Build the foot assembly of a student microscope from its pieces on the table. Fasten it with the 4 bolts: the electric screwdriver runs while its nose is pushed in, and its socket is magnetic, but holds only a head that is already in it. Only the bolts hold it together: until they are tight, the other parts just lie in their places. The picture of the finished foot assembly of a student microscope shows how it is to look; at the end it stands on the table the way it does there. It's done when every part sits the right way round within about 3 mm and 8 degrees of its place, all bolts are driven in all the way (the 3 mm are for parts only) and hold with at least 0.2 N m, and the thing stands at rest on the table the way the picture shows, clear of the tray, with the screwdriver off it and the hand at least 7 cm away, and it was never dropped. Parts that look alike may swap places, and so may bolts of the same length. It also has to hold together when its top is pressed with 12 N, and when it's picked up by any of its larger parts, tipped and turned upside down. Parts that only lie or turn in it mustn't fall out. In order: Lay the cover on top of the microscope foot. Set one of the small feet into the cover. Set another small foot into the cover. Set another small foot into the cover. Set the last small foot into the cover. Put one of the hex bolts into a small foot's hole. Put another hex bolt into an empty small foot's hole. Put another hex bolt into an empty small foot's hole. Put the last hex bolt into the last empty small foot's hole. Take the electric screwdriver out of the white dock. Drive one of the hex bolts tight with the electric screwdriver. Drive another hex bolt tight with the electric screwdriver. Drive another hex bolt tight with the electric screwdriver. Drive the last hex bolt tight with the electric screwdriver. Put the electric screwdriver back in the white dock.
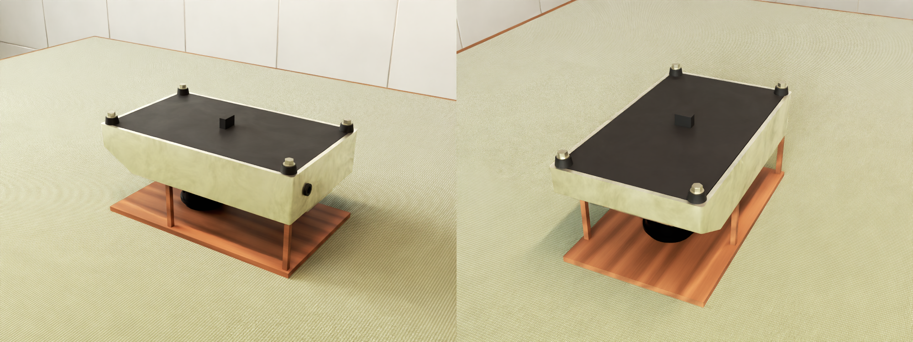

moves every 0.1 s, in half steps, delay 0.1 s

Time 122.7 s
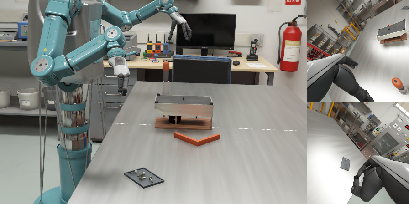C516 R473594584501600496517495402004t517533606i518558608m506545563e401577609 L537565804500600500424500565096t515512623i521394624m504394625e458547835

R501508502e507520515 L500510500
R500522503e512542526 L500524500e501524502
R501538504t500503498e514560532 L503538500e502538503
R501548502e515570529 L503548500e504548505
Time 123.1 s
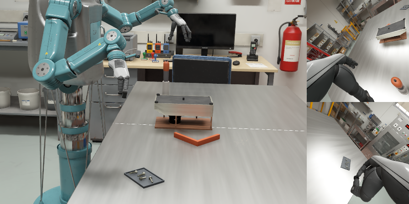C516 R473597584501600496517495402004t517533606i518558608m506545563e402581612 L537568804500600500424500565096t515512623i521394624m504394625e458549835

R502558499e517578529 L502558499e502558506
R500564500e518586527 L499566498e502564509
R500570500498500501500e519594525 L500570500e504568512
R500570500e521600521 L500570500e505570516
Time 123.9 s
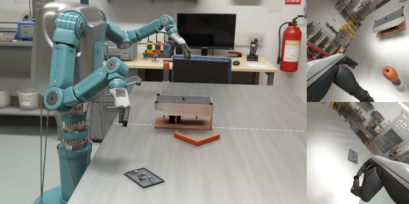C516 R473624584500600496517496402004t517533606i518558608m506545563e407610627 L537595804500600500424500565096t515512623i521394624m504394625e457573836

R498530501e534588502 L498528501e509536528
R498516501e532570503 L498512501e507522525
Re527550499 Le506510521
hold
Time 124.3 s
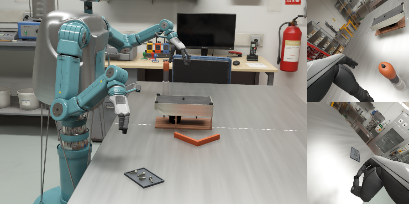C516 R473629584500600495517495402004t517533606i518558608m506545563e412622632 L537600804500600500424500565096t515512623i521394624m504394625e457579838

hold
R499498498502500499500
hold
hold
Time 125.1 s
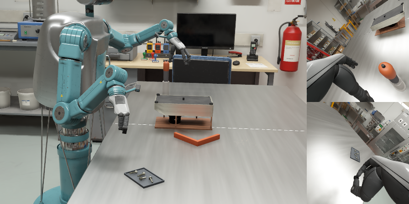C516 R473629584501600496517496402004t518533606i518558608m506545563e414625631 L537600804500600500424500565096t515512623i521394624m504394625e458580840

hold
hold
hold
Rt499503498
hold
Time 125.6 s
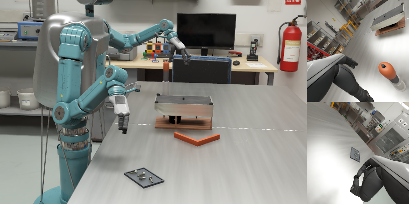C516 R473629584501600496517496402004t518533606i518558608m506545563e414625631 L537600804500600500424500565096t515512623i521394624m504394625e458580840

hold
hold
hold
hold
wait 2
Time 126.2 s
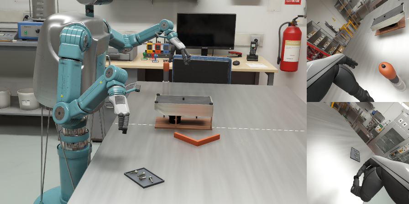C516 R473629584501600496517496402004t518533606i518558608m506545563e414625631 L537600804500600500424500565096t515512623i521394624m504394625e458580840

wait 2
R501500502
R520498513500494500500
R546492528500486500500
R570488539500478500500
R583486550500474500500
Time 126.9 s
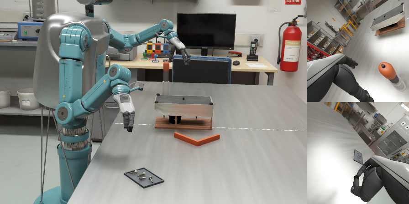C516 R479628588501600496524496403004t517533606i518558608m506545563e417625631 L537600804500600500424500565096t515512623i521394624m504394625e458580840

R588486556500472500500
R589488558500472500500
R586488557502472499500
R583486560502470499500
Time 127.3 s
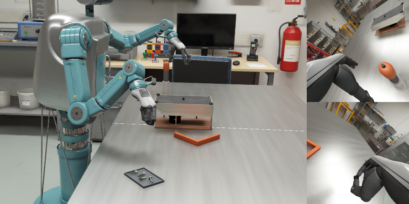C516 R498625599501600496542495409004t517533606i518558608m506545563e429624630 L537600804500600500424500565096t515512623i521394624m504394625e458580840

R583484562502468499500
R584486564502468499500
R584486567500468497500
R583486570500468497500
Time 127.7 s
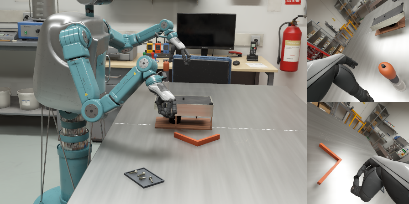C516 R515622612502600497561496421004t517533606i518558608m506545563e442622632 L537600804500600500424500565096t515512623i521394624m504394625e458580840

R581486569500468500500
R579484571500468500500e554476514
R574484574502466499500e549474505
R571486577502464499500e546470498
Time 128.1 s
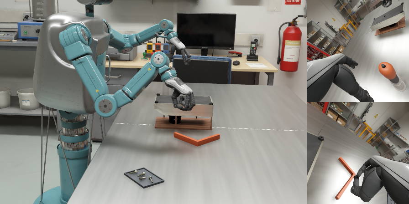C516 R532619627503600497578496437004t517533606i518558608m506545563e454618636 L537600804500600500424500565096t515512623i521394624m504394625e458580840

R568486579502464499500e545468496
R566484583502464499500e545464496
R561482587502462499500e546462500
R558478589502462499500e547458502
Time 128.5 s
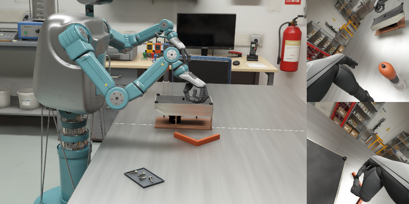C516 R546616644503600498591496459004t517533606i518558608m506545563e464611636 L537600804500600500424500565096t515512623i521394624m504394625e458580840

R554480590502462499500e547454499
R549482591502462499500e546452500
R542484591502462499500e541454504
R533484596504460499500e538454506
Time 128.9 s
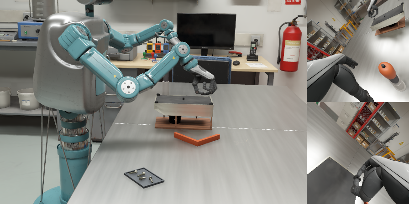C516 R558612663504600499599496486004t517533606i518558608m506545563e474601636 L537600804500600500424500565096t515512623i521394624m504394625e458580840

R527490595504460499500
R526500593502462499500
R520520573502472499500
R512536542502484499500
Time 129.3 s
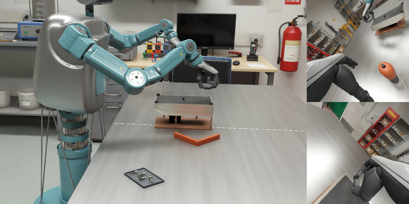C516 R564611682504600500599496513004t517533606i518558608m506545563e481593641 L537600804500600500424500565096t515512623i521394624m504394625e458580840

R504534515
hold
hold
hold
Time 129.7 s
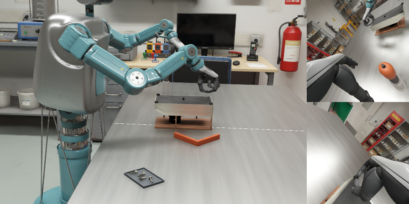C516 R565616686504600501598496517004t517533606i518558608m506545563e481594644 L537600804500600500424500565096t515512623i521394624m504394625e458580840

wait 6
R502504499
R502514496500498500500
R501522494
R499524496
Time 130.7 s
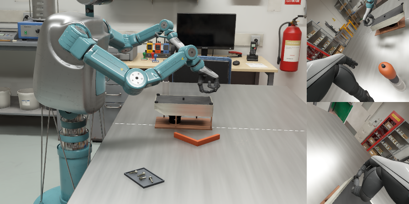C516 R565617685504600501598496517004t517533606i518558608m506545563e481595644 L537600804500600500424500565096t515512623i521394624m504394625e458580840

R499518498
R500510500
Rt500502499i501496499
Rt500501500i500499500
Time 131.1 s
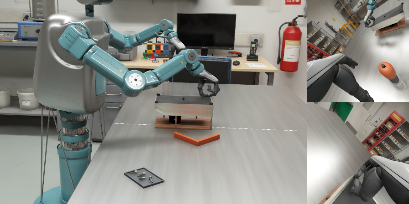C516 R565620685504600501598496518004t517533606i518558608m506545563e480596643 L537600804500600500424500565096t515512623i521394624m504394625e458580840

Rt500499500i500501500
Rt500498500i500502500
Rt500497501i500503500
Rt500496501i500503500
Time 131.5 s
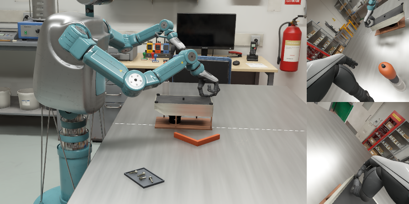C516 R565621685504600501598496518005t517532606i518559608m506545563e480596643 L537600804500600500424500565096t515512623i521394624m504394625e458580840

Rt500493501i499508499m500499503
Rt500492501m500499506
Rt500492501
Rt499495499m500500506
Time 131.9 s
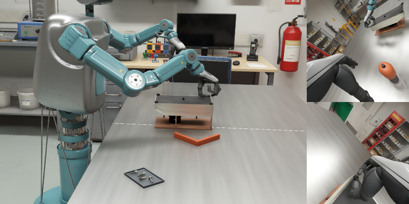C516 R565620685504600501598496518014t517526607i518566608m506544565e480596643 L537600804500600500424500565096t515512623i521394624m504394625e458580840

Rm500500506
Rm500500505
Rt500501500
Rt500502500
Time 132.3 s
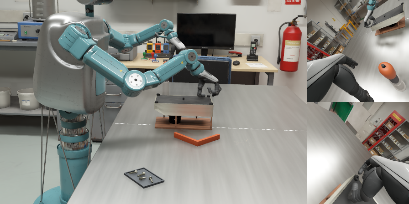C516 R565621685504600501598496518019t517522606i517568607m506544573e480596643 L537600804500600500424500565096t515512623i521394624m504394625e458580840

Rm500500501
Rt500502500
Rt501502500
hold
hold
Rt500501500
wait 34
R499480496e506490491
